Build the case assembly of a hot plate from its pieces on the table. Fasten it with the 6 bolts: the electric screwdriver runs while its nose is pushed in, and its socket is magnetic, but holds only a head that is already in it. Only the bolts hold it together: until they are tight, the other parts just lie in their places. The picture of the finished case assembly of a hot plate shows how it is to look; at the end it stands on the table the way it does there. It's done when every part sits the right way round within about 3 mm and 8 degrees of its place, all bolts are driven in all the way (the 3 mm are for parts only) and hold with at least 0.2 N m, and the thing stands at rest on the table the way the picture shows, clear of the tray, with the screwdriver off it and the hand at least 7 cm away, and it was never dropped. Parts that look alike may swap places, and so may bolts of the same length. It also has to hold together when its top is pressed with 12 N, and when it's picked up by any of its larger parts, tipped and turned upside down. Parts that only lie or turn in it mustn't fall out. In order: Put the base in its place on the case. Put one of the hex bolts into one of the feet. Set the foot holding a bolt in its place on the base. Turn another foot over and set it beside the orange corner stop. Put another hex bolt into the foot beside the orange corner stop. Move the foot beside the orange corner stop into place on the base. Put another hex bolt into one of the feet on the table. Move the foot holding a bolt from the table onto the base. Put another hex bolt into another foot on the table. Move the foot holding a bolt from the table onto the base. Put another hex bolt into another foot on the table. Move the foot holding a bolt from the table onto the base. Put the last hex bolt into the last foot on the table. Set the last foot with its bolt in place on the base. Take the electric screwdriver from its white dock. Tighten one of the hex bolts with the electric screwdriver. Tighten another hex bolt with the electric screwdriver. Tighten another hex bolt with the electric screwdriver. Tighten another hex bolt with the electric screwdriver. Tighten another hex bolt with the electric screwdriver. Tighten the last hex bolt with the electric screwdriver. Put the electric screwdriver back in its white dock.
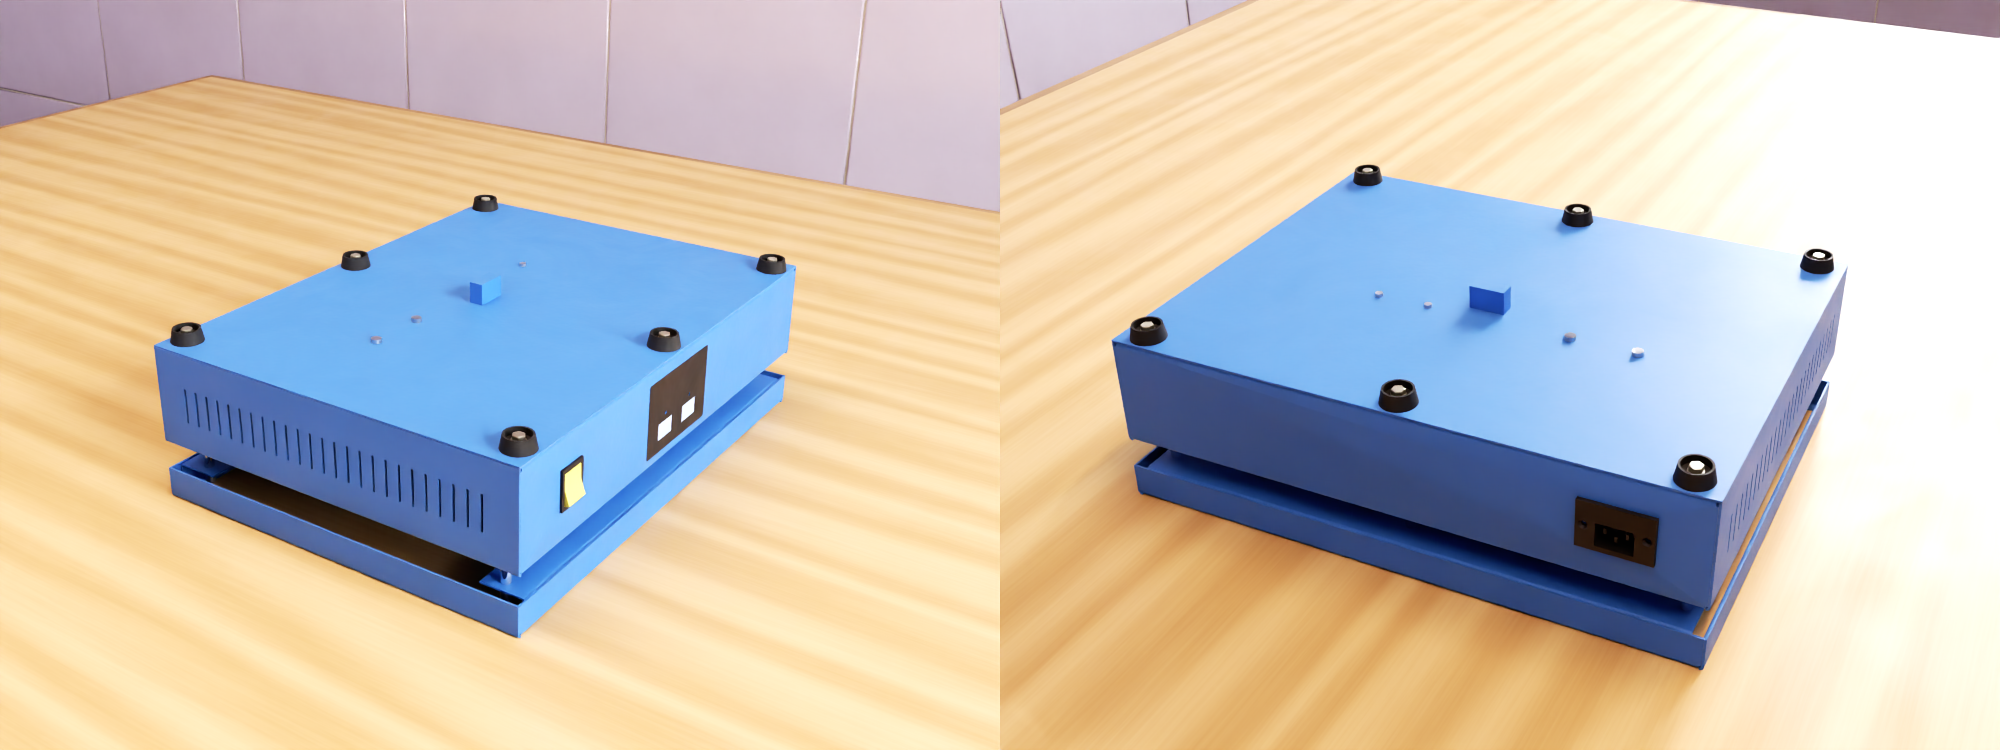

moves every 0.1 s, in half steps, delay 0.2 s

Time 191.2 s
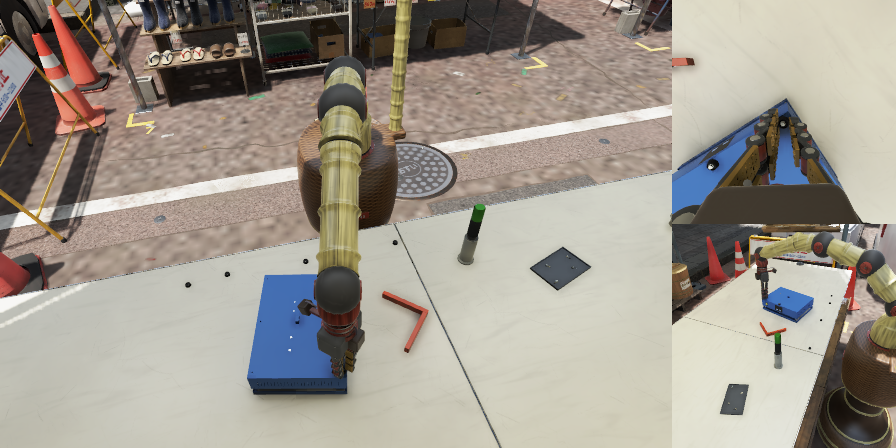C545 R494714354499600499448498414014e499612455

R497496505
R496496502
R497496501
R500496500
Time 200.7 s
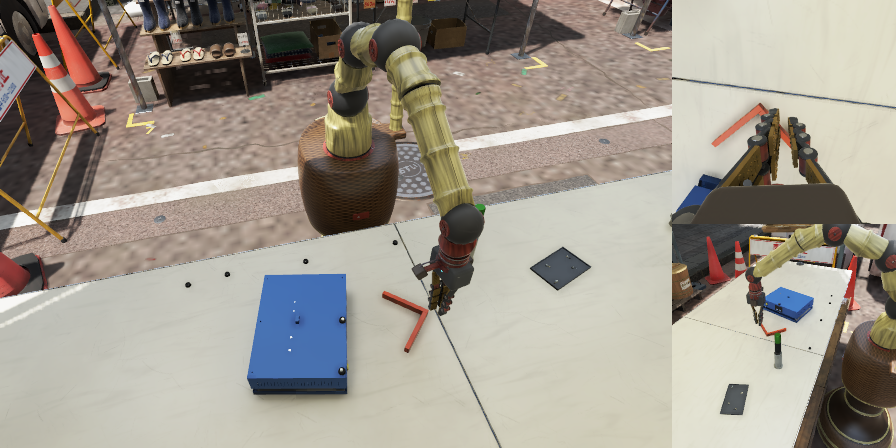C545 R558715394499600498543499410011e528589479

R591508565501454498500
R588508566501454498500
R588504566501454498500
R588504563501456498500
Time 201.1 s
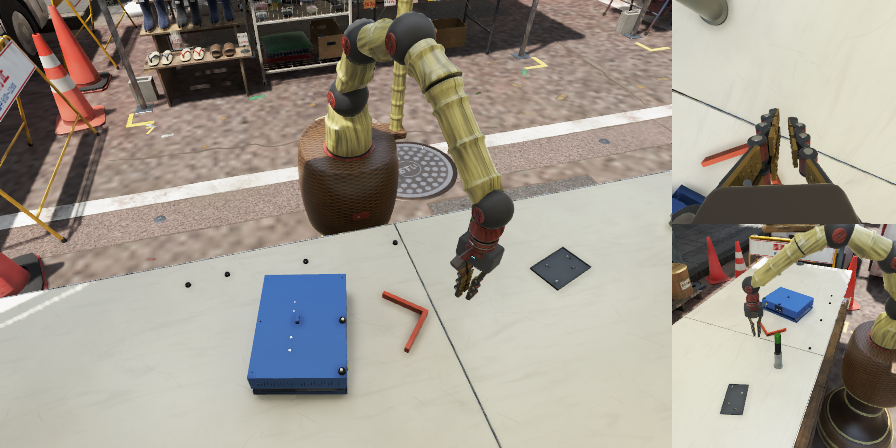C545 R577717406499600498569499427011e537588484

R588504563501456498500
R586506562501456498500
R584508561501454498500
R584506561499454497500
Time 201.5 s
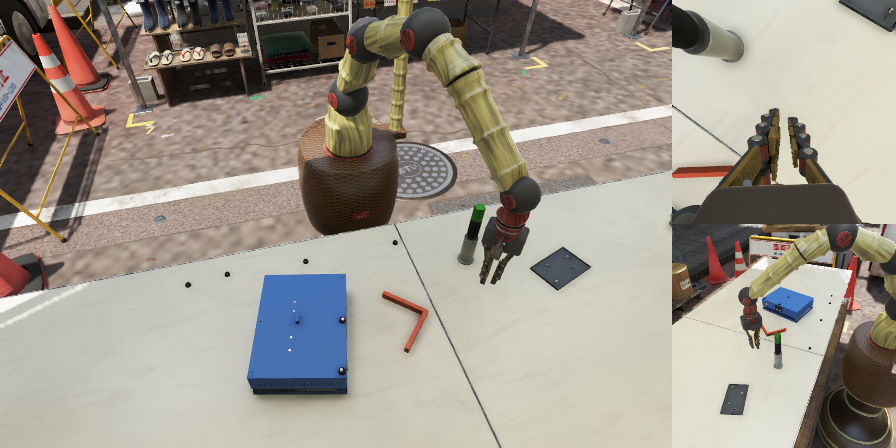C545 R596719419500600499588500452011e546588490

R586506559499454497500
R586504559501456498500
R587506557501456498500
R588506556501456498500
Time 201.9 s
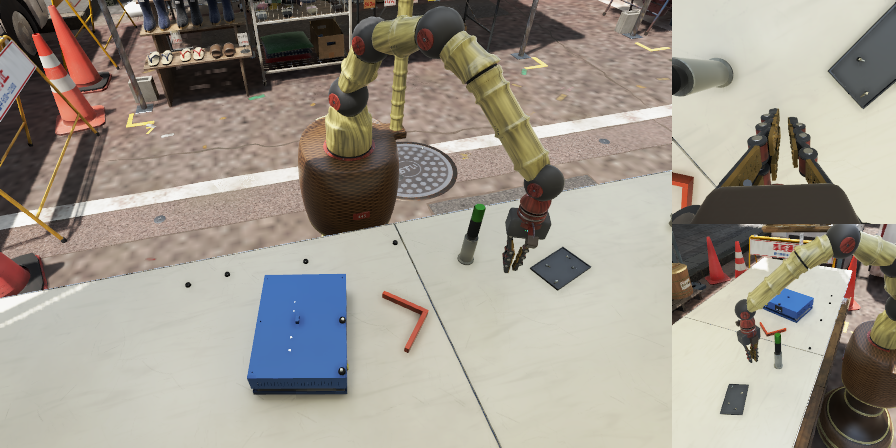C545 R614721431500600498598499482011e555589495

R586506555501454498500
R586508555501454498500
R586508555499454497500
R587508553499456497500
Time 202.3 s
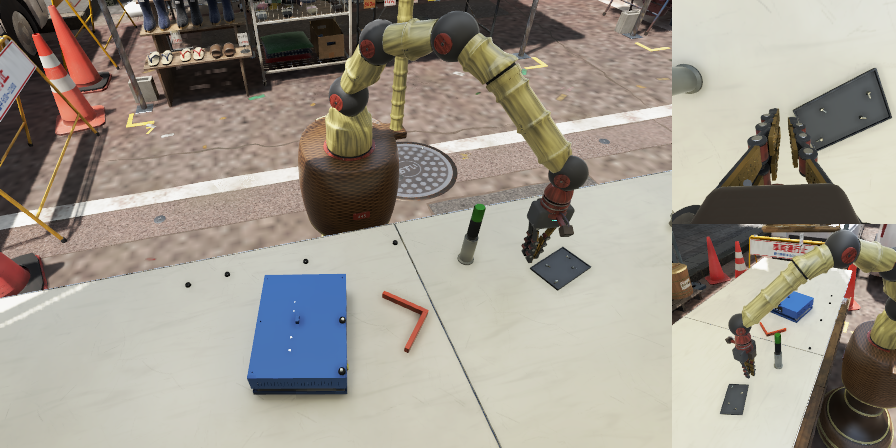C545 R635723443500600499598500518011e567594500

R588506549499456497500
R580506543501460498500
R567504537501466498500
R545502526501476498500
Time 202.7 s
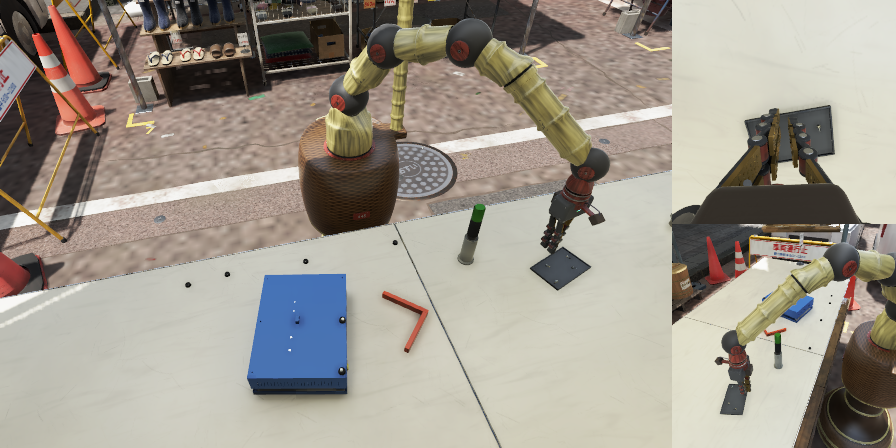C545 R651725452501600499590500544011e575599503

R528498519499484497500
R512496511
hold
hold
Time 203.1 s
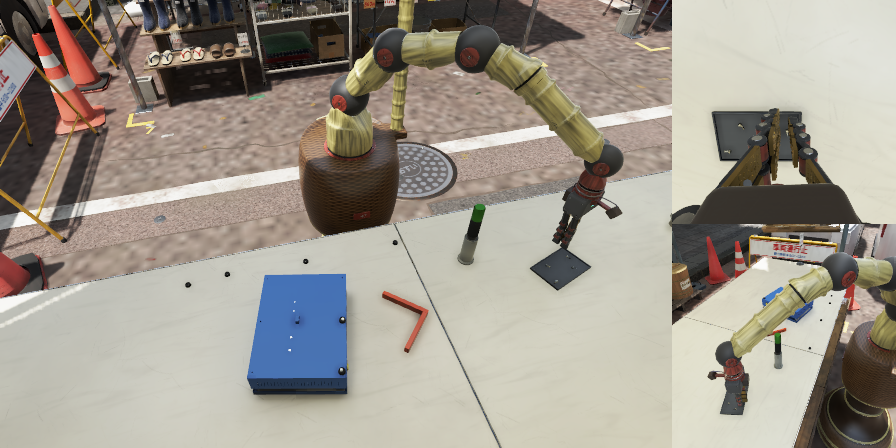C545 R660727457501600500582499558011e581604505

hold
R497496501500500500500
hold
hold
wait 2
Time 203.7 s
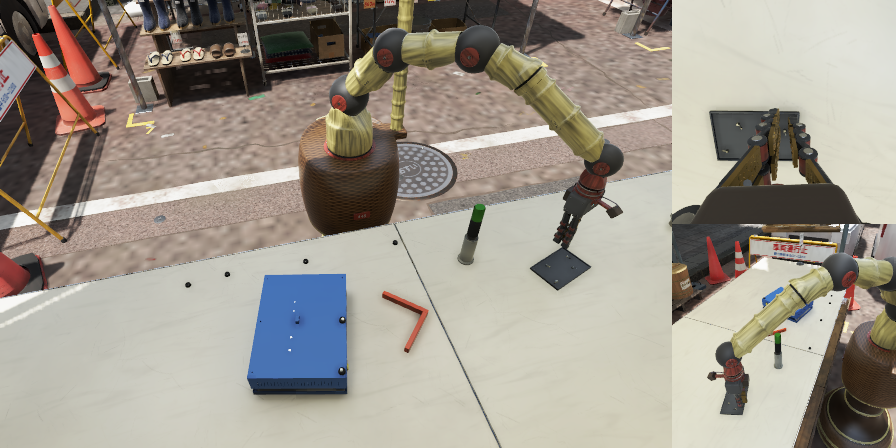C545 R660726457501600500582499558011e581604506

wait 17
R499498502
R502502497
R507508490
R511518481500502500500
R515528479
R511532484
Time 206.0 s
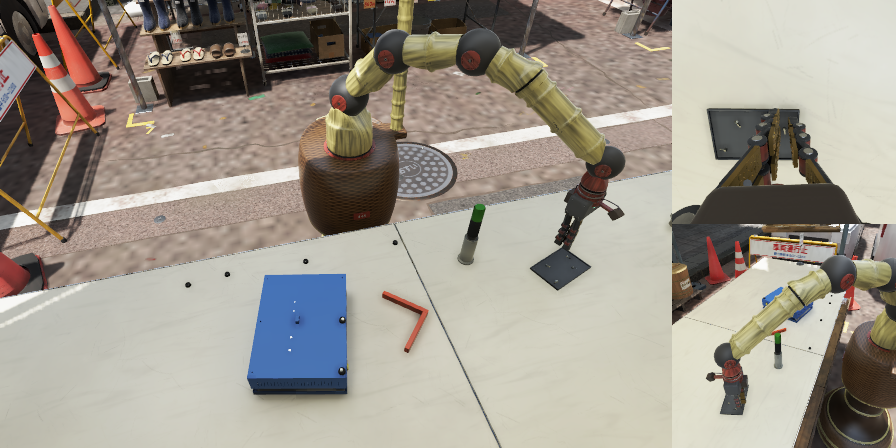C545 R661728455501600500582499558011e582605505

R506530492
R498522499
R497512501
R496504502
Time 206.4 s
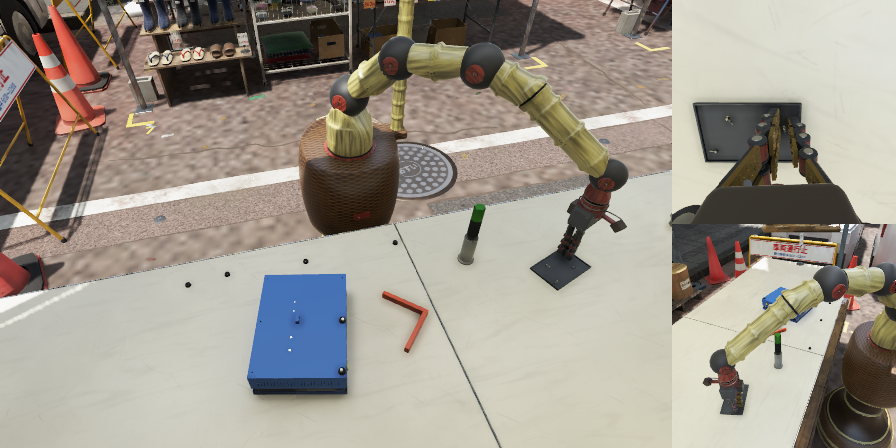C545 R664735452501600500582499557011e585612502

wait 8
R498498503500500500495
hold
hold
hold
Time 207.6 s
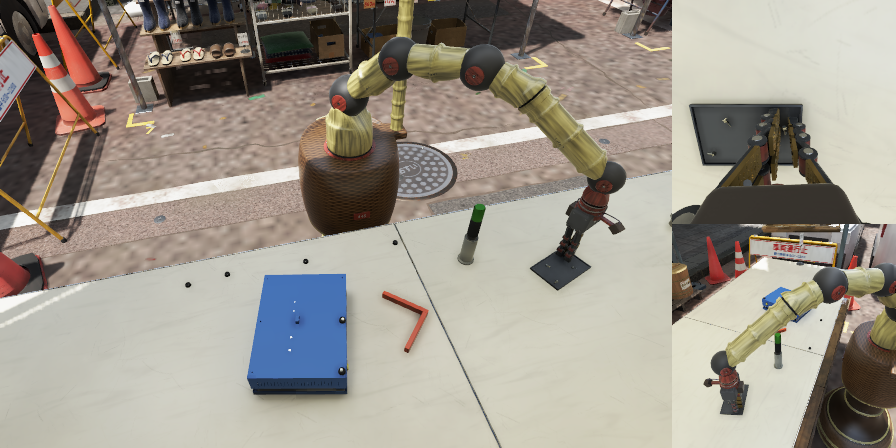C545 R664736452501600500582499557011e585614502

hold
R499492502
hold
R497498501
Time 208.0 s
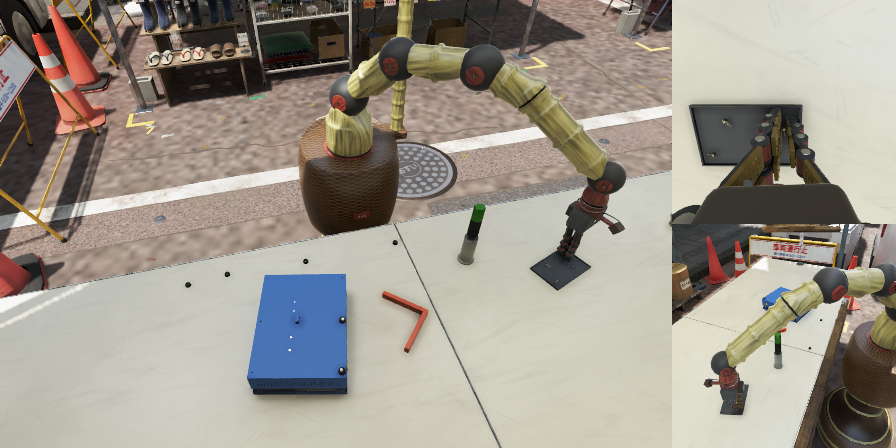C545 R664736452501600500582499557006e585614502

R497500501
hold
hold
hold
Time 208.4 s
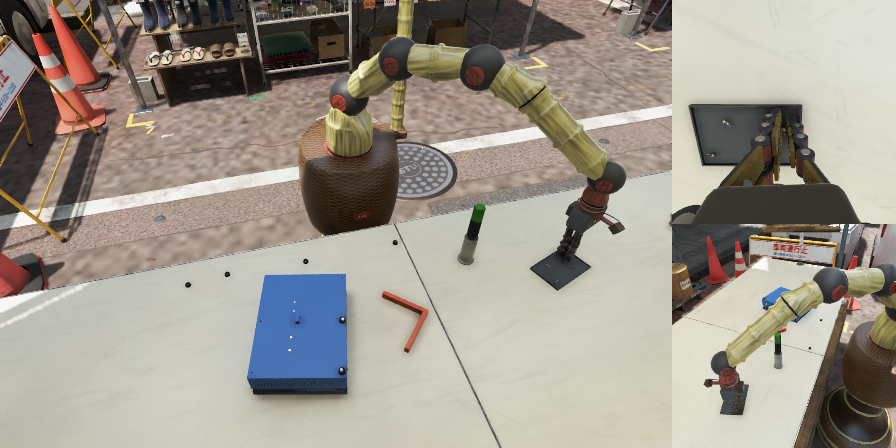C545 R664737452501600500582499557006e585614502

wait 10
R497490501
R497478501
R485464497500508500500
R468452493500520500500
R441454484500538500500
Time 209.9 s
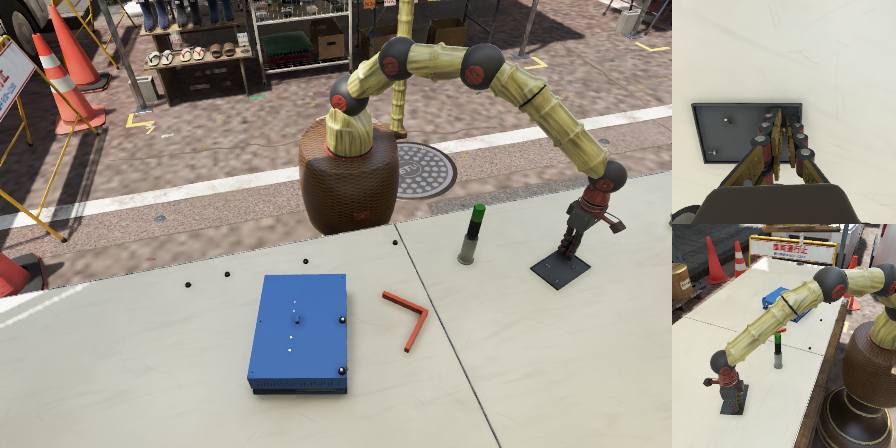C545 R664735452501600500582499557006e585613502

R418462475500554500500
R402470469500564500500
R399470467500568500500
R401468468500568500500
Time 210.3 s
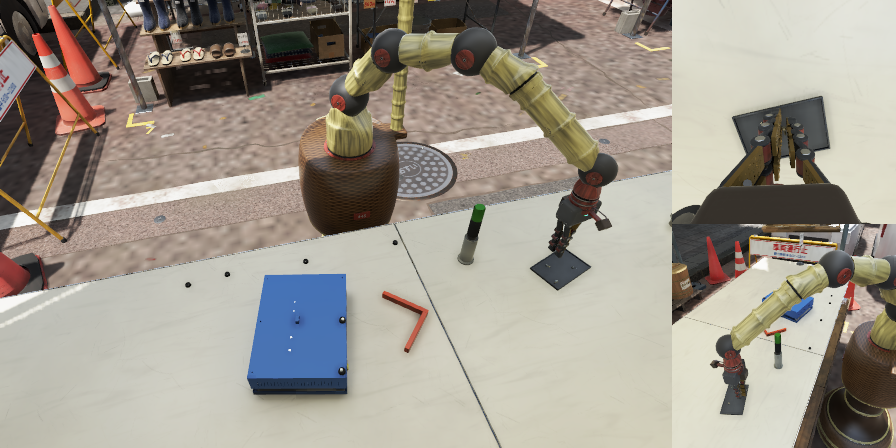C545 R651727448501600499595499531006e578603501

R399470467502568501500
R399470467501568503500
R400472465501568503500
R402474466499568502500
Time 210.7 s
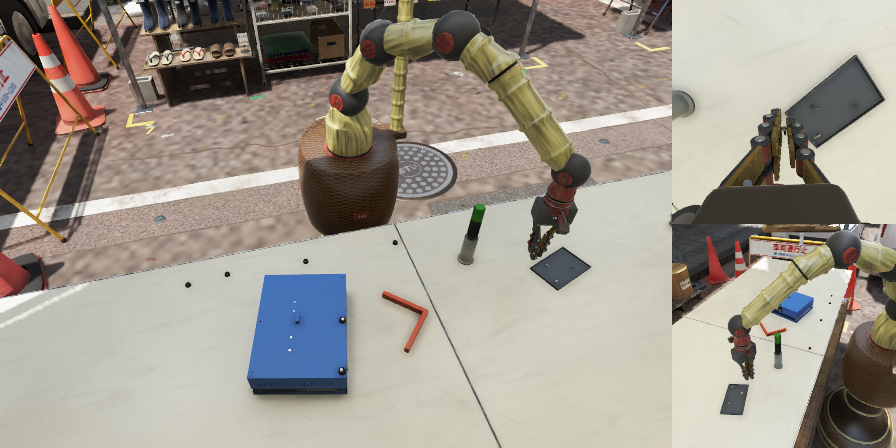C545 R631722441502600499599498483006e566593500

R401480468501566503500
R399486467501566503500e453490487
R398490464500568500500
R396496465500568500500
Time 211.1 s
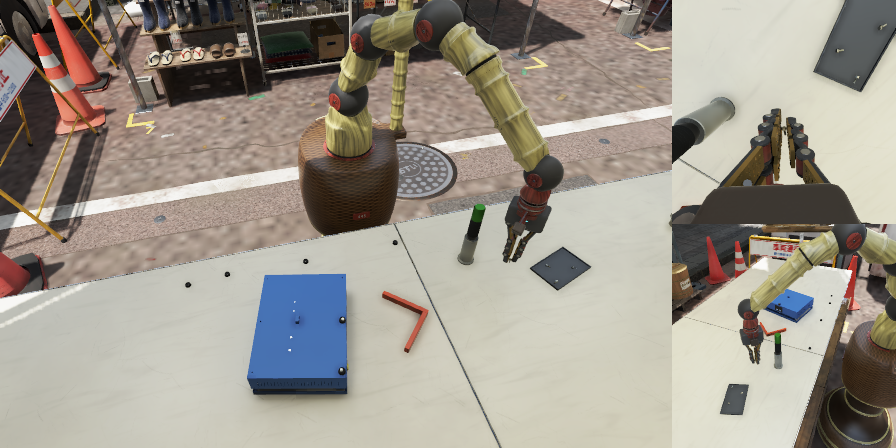C545 R608718433501600499577498436006e552585498

R397496463499568502500
R400502465501566503500
R403506465501566503500
R403506465499568502500
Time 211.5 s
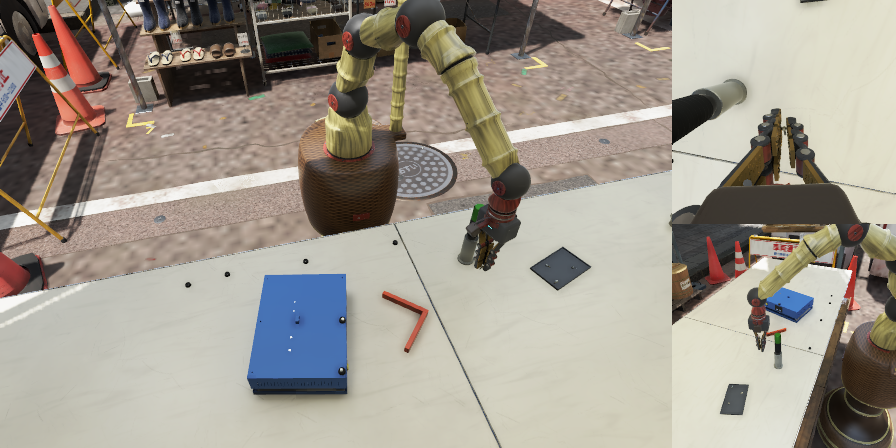C545 R590718426501600498544498410006e544583496

R399506467499568502500
R396508467500566500500
R396512465500566500500
R396514465499564502500
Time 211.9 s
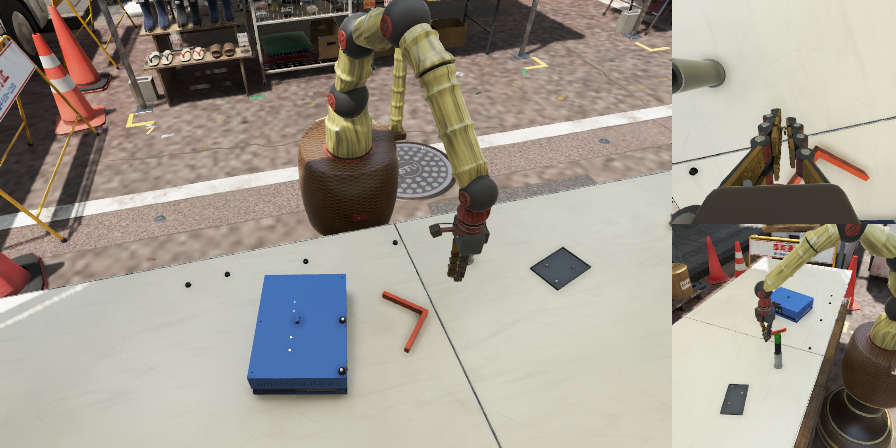C545 R570720419500600499498499400006e535582493

R398516468501558503500
R412516473499552502500
R430516478499546502500
R454516485499532502500
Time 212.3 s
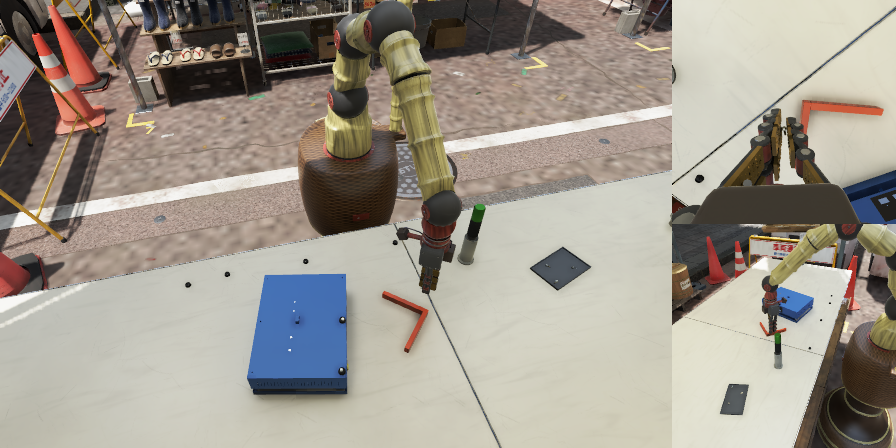C545 R549723413500600499456499410006e526583489

R476514493499516502500
R491508499500506500500
hold
hold
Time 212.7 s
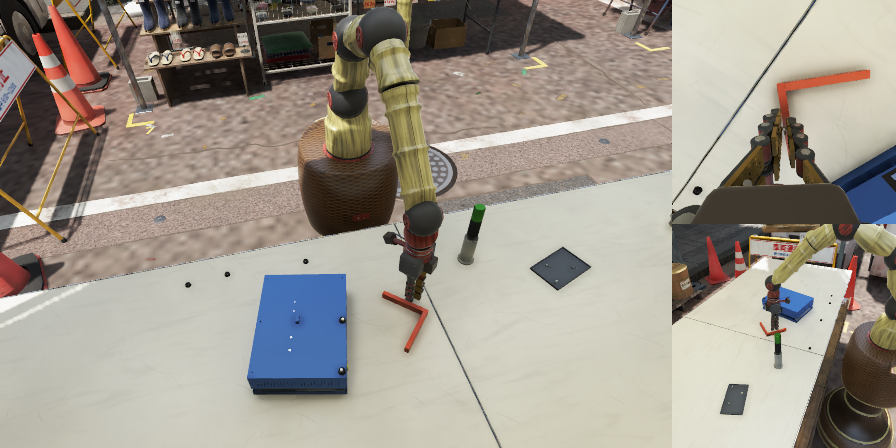C545 R541727410499600499440499420006e522585485

hold
hold
R497498501
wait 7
R497500501
R497506501
R496512502
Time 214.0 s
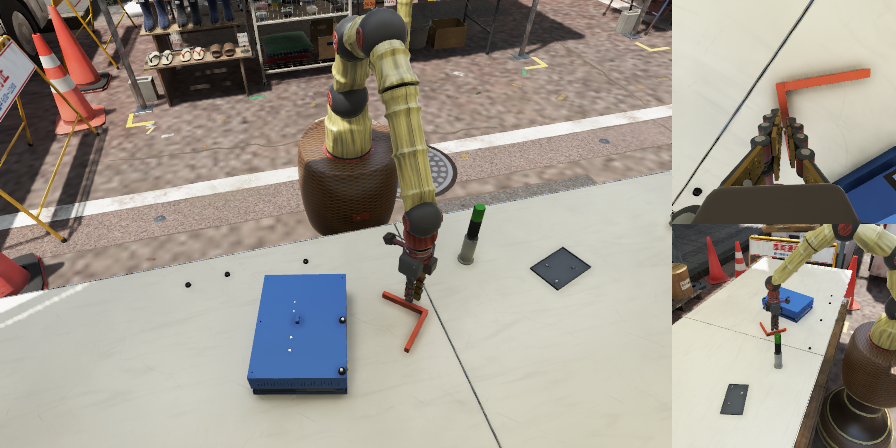C545 R540727410499600499439499421006e522585485

R496518502
R496518502
R497514501
R499506502
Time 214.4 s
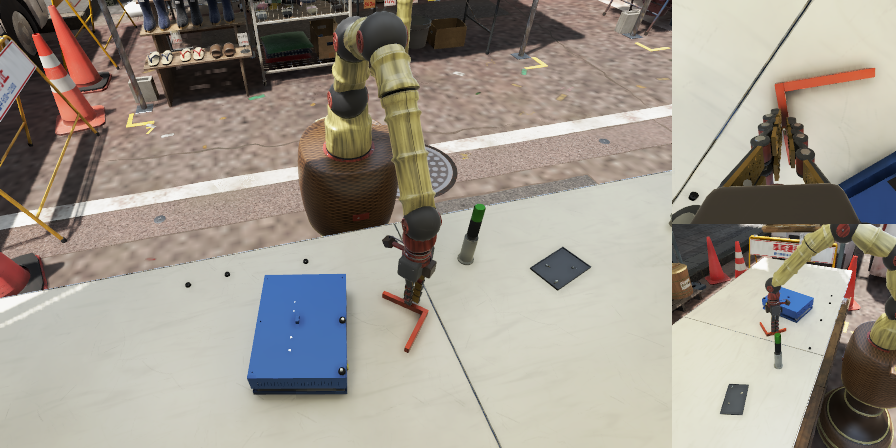C545 R540731410499600499439499421006e522587484

R499502502
hold
hold
hold
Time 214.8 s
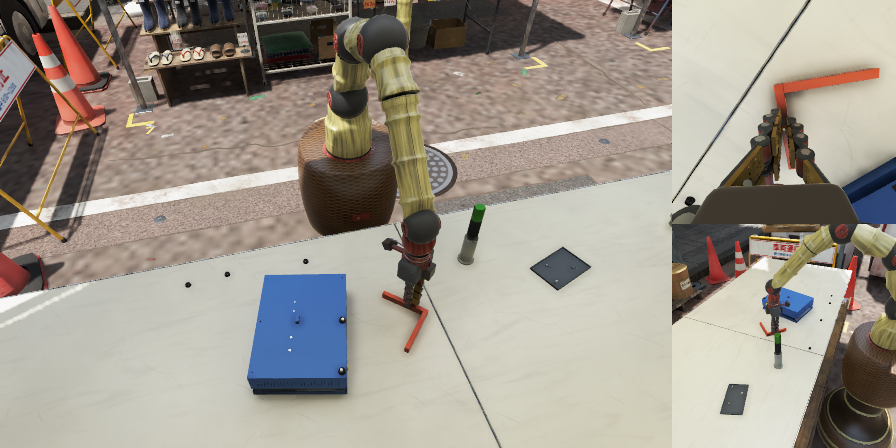C545 R540732410499600499439499421006e522588483

hold
hold
R498498503500500500505
hold
R499498502
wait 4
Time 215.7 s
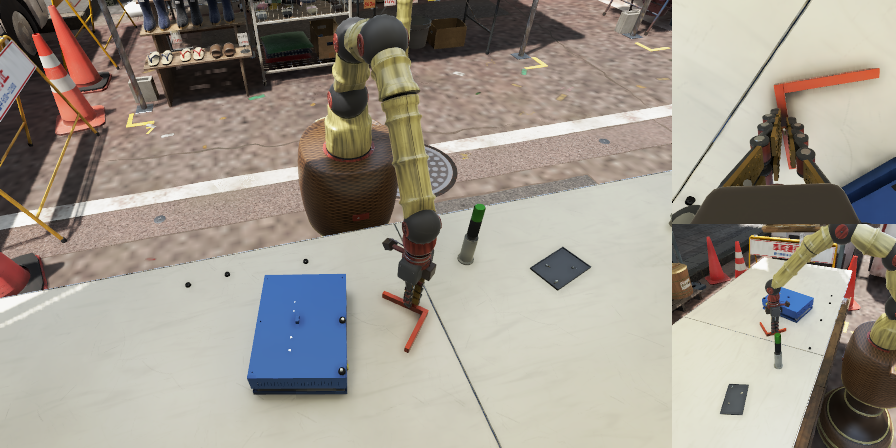C545 R540732410499600499439499421009e522588483

hold
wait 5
R496496502
R496488502
R498484503502500504500
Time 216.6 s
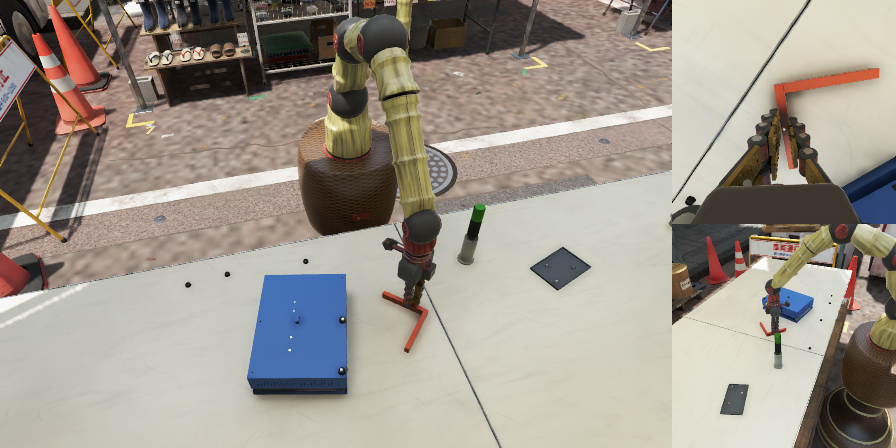C545 R540732410499600499439499421011e522588483

R499484502508498513500
R500490500515496520500
R501494498523496530500
R502494497525496537500
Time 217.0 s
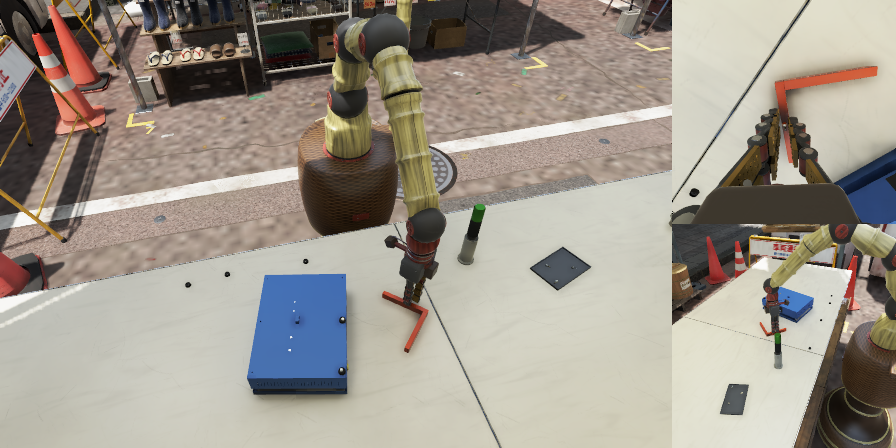C545 R540730410494600503440499420011e523588483

R502496497528496541500
R501496498528494541500
R500498500528494544500
R501498503528494544500
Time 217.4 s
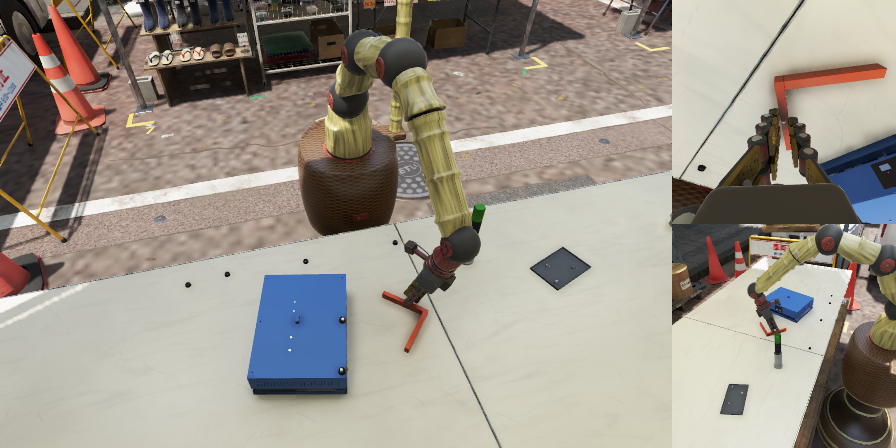C545 R540729409470593520442499418011e532597474

R502500504528494544500
R501500503527494543500
R501502503527496543500
R501502503525496541500
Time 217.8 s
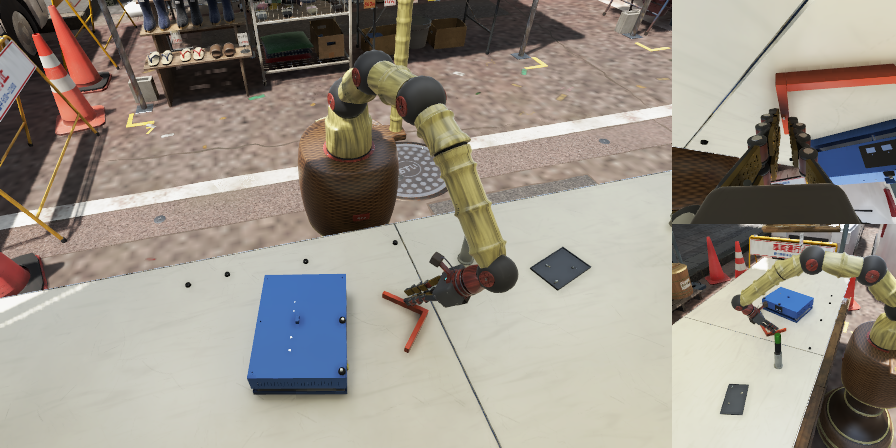C545 R541729409444575535446499416011e543615465

R499504502524494539500
R496502502519494532500
R497504505513496524500
R494504505509498516500
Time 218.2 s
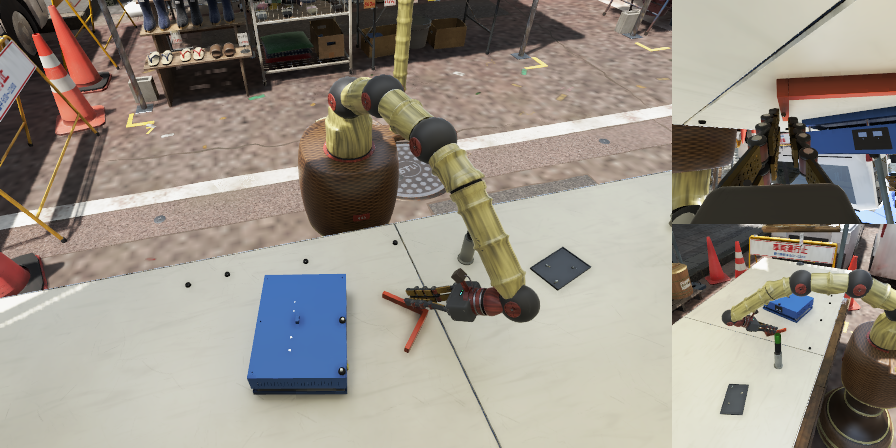C545 R542730409426550544449500414011e552637459

R494508505
R495508504
R496504502
hold
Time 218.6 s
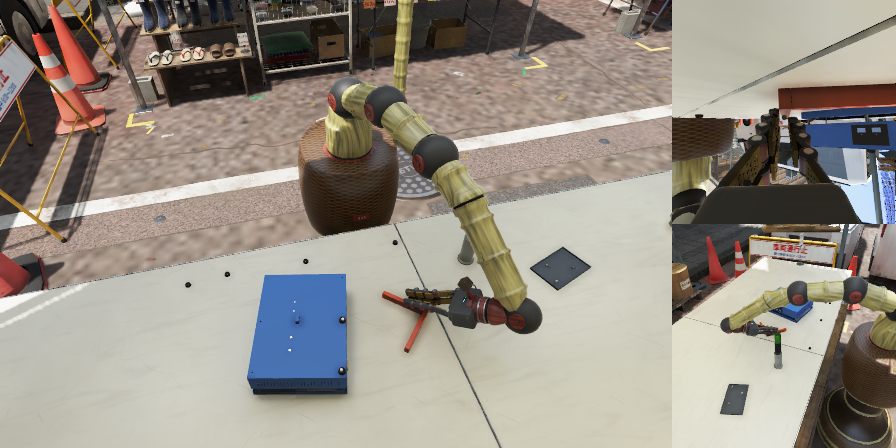C545 R541732409421541546450500414011e554649458

hold
hold
hold
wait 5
R496498502500500500496
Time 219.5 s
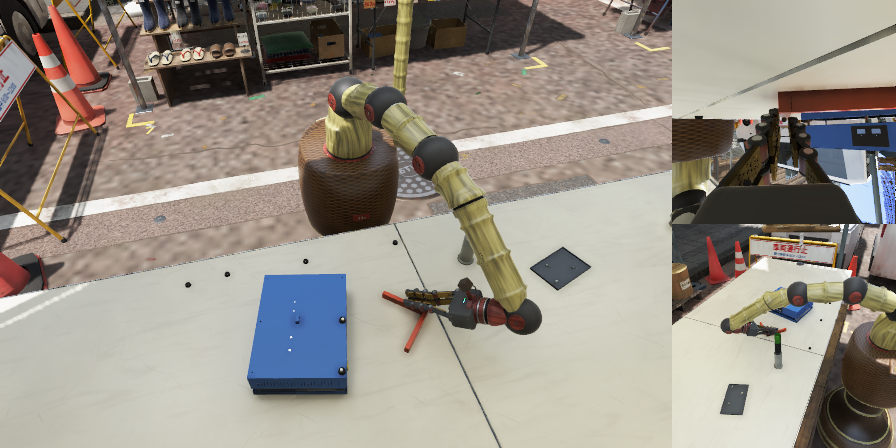C545 R541732409421541546450499413011e554650458

hold
hold
hold
hold
R496498502498500499497
